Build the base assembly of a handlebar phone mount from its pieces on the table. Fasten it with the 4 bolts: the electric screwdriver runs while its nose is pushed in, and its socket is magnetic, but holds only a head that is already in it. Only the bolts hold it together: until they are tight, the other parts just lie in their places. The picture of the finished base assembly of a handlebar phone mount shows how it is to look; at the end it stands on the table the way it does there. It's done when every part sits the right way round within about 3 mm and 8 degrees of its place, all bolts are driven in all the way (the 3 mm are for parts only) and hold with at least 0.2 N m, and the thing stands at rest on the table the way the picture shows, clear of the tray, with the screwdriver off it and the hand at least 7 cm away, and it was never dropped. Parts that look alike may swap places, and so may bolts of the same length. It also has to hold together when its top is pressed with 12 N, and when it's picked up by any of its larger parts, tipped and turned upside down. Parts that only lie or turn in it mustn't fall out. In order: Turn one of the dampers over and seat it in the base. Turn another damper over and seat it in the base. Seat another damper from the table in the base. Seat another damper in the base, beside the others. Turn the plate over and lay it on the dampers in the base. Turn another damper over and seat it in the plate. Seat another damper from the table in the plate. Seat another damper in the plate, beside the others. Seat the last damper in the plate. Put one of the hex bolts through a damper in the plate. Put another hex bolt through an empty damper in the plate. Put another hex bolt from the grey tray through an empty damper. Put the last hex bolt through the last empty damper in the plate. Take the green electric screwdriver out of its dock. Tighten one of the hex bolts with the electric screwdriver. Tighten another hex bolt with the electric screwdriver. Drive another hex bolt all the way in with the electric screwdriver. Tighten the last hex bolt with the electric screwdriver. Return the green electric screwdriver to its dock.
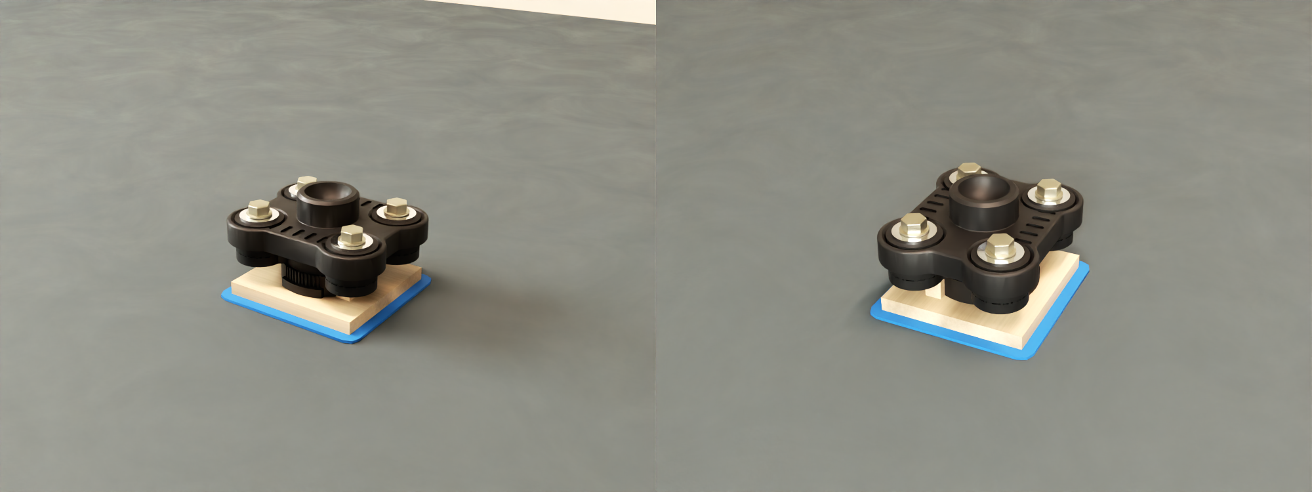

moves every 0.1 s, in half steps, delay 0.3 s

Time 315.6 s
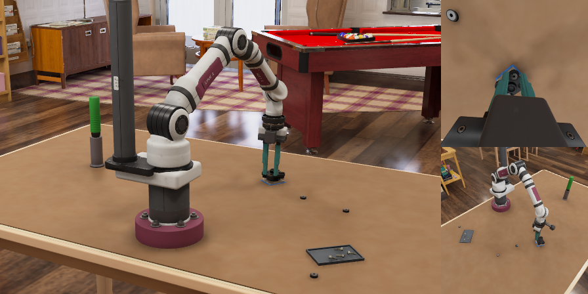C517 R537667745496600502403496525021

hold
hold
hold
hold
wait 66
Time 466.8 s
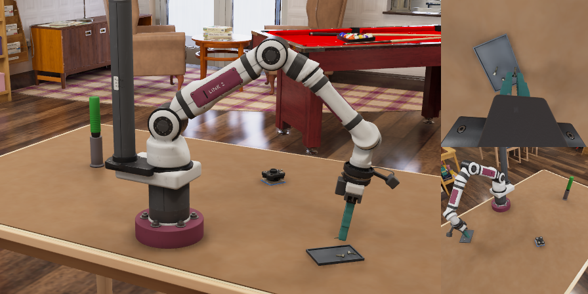C517 R569664628487599506516496599008

R484478581521474482500
R484480581521474482500
R483482579521474482500
R481486576521472482500
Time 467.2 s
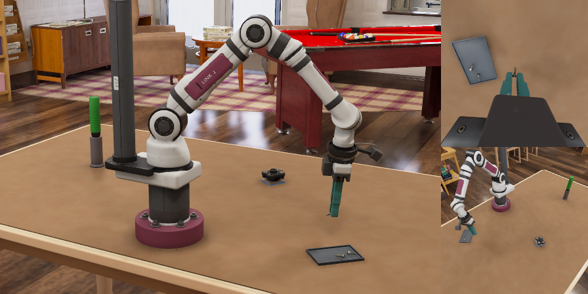C517 R566656643498598517497483598008

R481488576521472482500
R481490576521474482500
R481490576521474482500
R483490577521472482500
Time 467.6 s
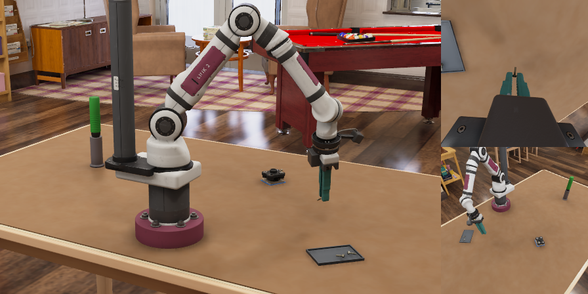C517 R562653659507595531474472592008

R483490579521472482500
R483492579521474482500
R483494579521474480500
R483492577521474480500
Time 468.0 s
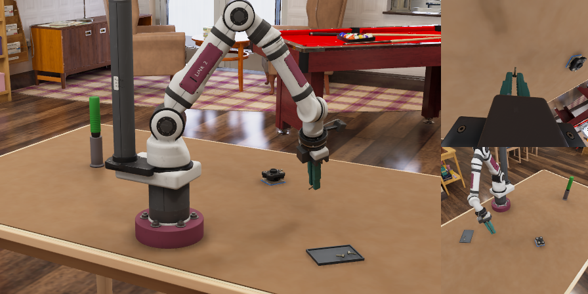C517 R559651676512588546453465581008

R483494577521474482500
R483498579521472482500
R481500576519472479500
R480500573519474479500
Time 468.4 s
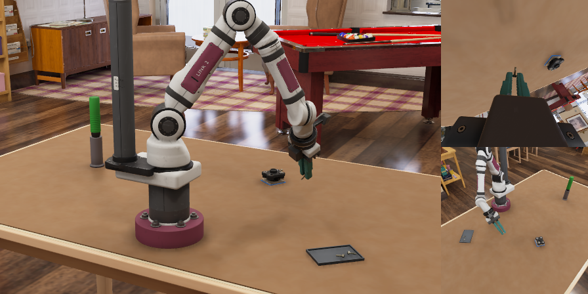C517 R555649694514577562431463562008

R480502573521474482500
R482504574521472482500
R483504577521472482500
R483504577521474480500
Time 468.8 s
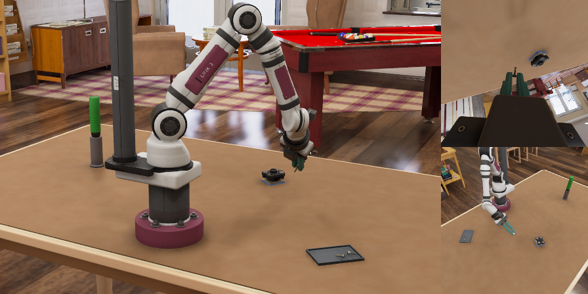C517 R552650709512568573417466545008

R483508577519474479500
R483510577519474481500
R484512575521474482500
R482514574521474480500
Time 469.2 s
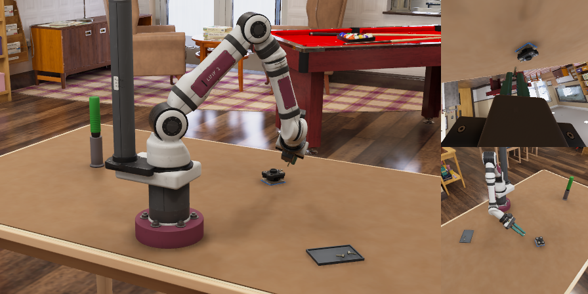C517 R549650725504555583406474522008

R483516570519476481500
R486520567516478482500
R488524557515480486500
R490528545512484489500
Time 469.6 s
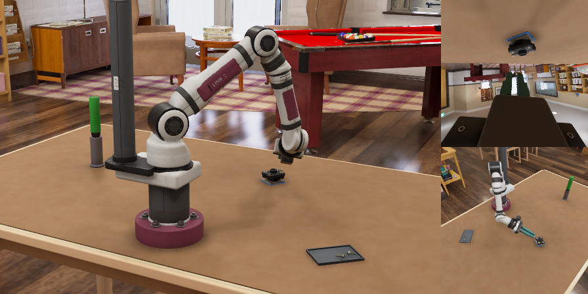C517 R546653742494543590401486500008

R493528529509490492500
R496526513
R496518505501500498500
R499508502
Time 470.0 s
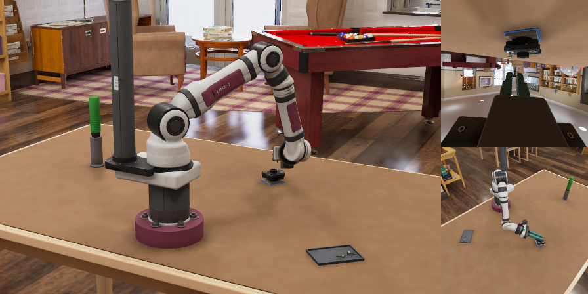C517 R543658755485535593401498485008

hold
hold
hold
hold
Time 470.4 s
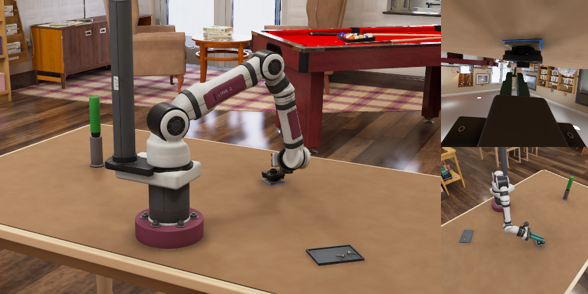C517 R543661757484533593401500483008

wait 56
R500500500501500496500
R499502497500500487500
R499504496501500485500
R501506496
R503508499
R500510500
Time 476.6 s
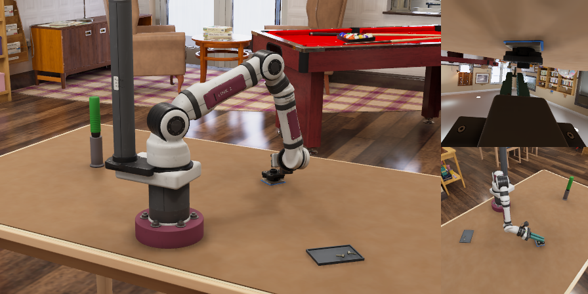C517 R543662757485534593402504483008

R500510500
R500508500
hold
R498504499
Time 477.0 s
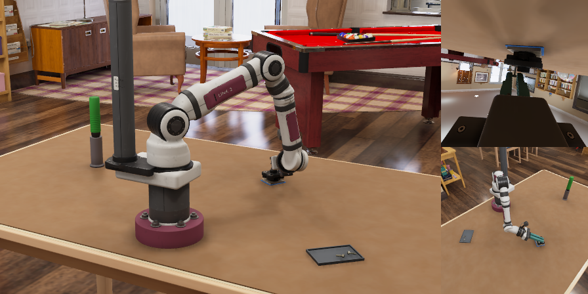C517 R543663756486534593402507483008

R497502501
hold
hold
R499502502
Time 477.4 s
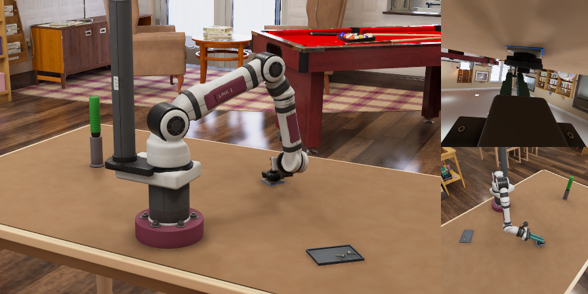C517 R543663756487533593402508483008

hold
hold
R498502499
R498504499
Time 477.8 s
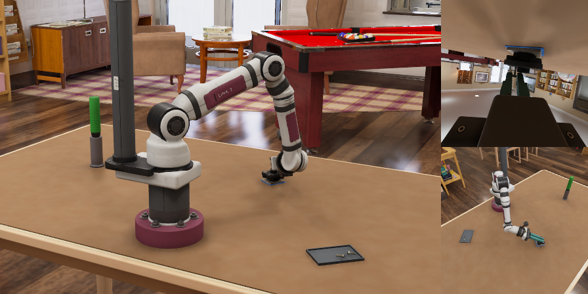C517 R543663756487534593402507483008

hold
hold
hold
hold
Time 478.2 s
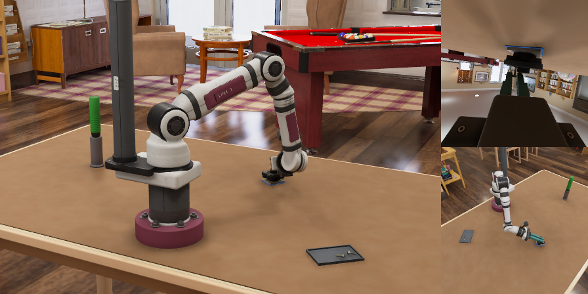C517 R543663756487533593402508483008

hold
hold
hold
hold
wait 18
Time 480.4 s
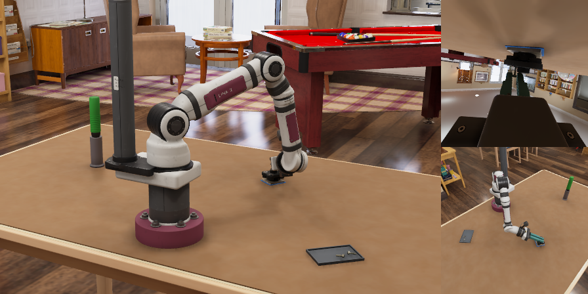C517 R543663756487533593402507483008

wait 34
R499502502
hold
R499502504
hold
hold
hold
R500500500
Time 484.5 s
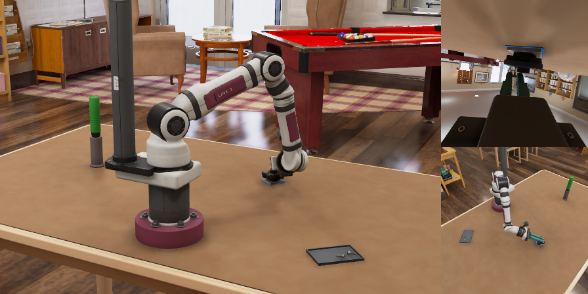C517 R543663757487534593402507483008

hold
R500502500
hold
hold
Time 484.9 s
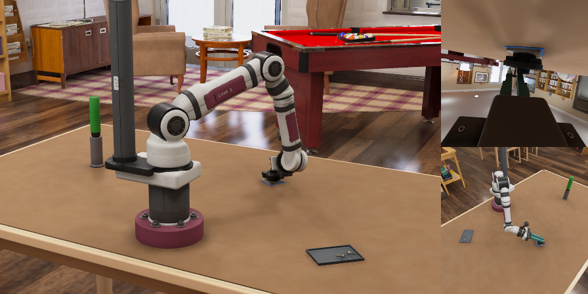C517 R543664757486534593402507483008

hold
hold
hold
hold
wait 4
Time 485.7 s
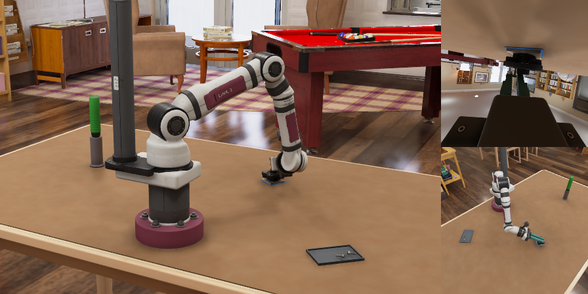C517 R543664757486534593402507483008

hold
hold
R500500500500500500514
R500500500500500500505
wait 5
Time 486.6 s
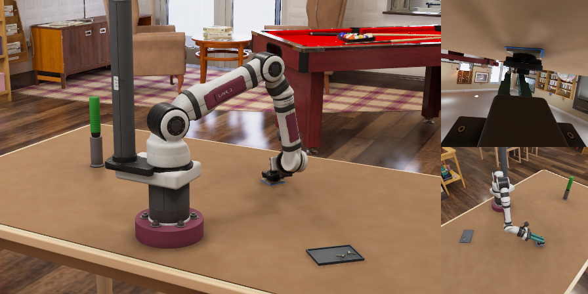C517 R543664757486534593402507483013

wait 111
R498498499
R500486494498498499500
R502474488497496497500
R507468466494492494500
R512466443489486488503
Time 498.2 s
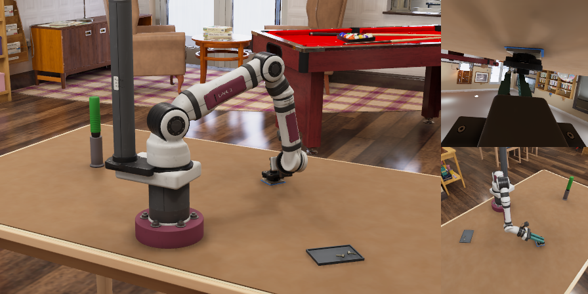C517 R543664757486534593402507483013

R519470422486480485500
R523476409482476484500
R523482402481474481500
R523486404481474481500
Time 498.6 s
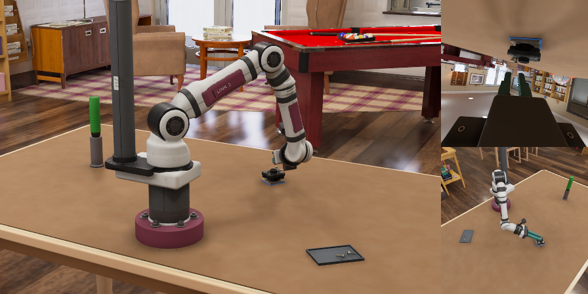C517 R544657750483539590403512477013

R523490404481474481500
R523494404481474481500
R524498401479474481500
R525500399479474481500
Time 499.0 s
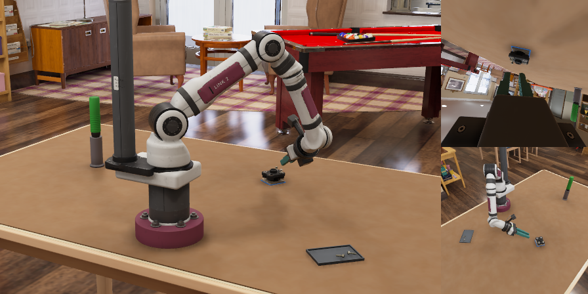C517 R550652727474555579412521457016

R524502401479474481500
R523504402479474481500
R523504404479474481500
R523504404479474481500
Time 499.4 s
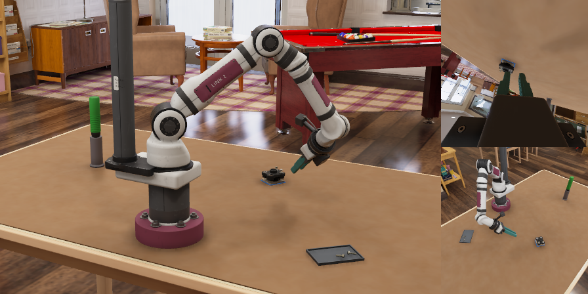C517 R554651709470567567424525441016

R523504402479474481500
R524504401479474481500
R526506401479476481500
R525510403478476482500
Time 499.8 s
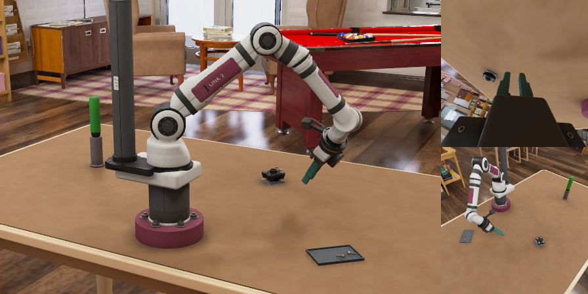C517 R560651687470582550442526423016

R523514402479474481500
R523516402479474481500
R523520402479476481500
R523524402479476481500
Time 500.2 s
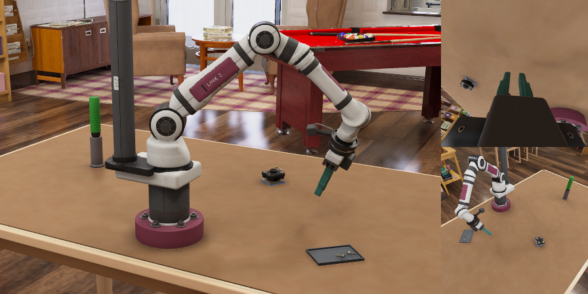C517 R564652669474590535458522412016

R523526402479474481500
R525528405479474481500
R522530413480478483500
R519532422482482484500
